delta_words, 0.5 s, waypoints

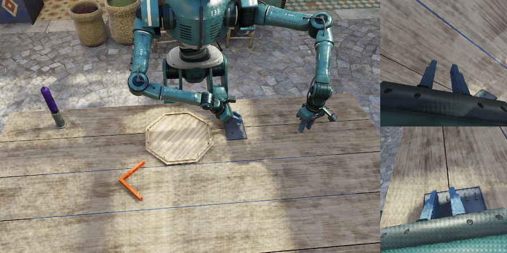R 232 1010 956, 75 65 12, 16 0 -99, 24. L 499 951 844, 0 100 0, -90 0 -43, 30. Base. Camera 1064, 0 75 67, 100 0 0

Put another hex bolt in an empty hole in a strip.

R left 1 down 12 near 1 tipaway 0 L right 0 B500500500
